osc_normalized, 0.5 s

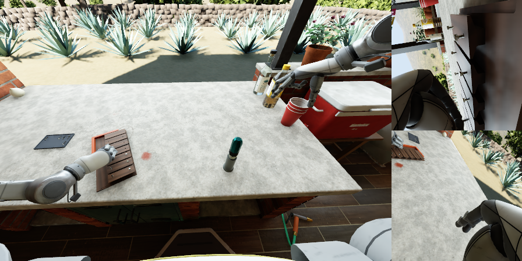R 539 -378 281, 0 0 -100, 64 77 0, 104, tips 9 -10 133, 26 112 135, 7 112 136, -11 43 71. L 506 389 44, 84 29 -46, -37 92 -10, 0, tips 19 -44 123, 20 -56 124, 7 -47 76, -11 -44 68. Base. Camera 134 -3 549, 69 -3 -72, -4 -100 0

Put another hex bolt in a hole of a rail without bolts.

[0.000, 0.000, 0.000, 0.000, 0.000, 0.000, -0.99, 0.000, 0.000, 0.000, 0.000, 0.000, 0.000, 0.000, 0.000, 0.000, 0.000, 0.000, 0.000, -0.005, -0.004, -0.001, 0.042, 0.014, -0.014, 0.99, 0.000, 0.000, 0.000, 0.000, 0.000, 0.000, 0.000, 0.000, 0.000, 0.000, 0.000, 0.000, 0.000, 0.000, 0.000]
